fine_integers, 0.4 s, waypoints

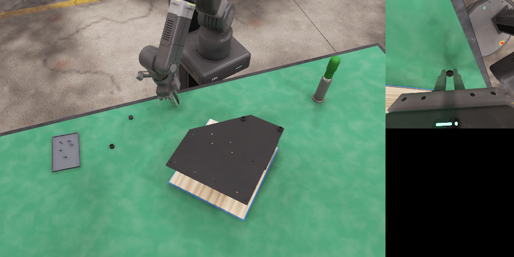R 241 -304 43, 17 24 -96, -76 65 3, 17. Camera 996 -699 1057, -49 31 -81, 53 85 0
24074,-30358,4280,-11996,26177,2112,1657

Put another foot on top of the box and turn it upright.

32594,-29908,10727,-14572,28495,5833,1148
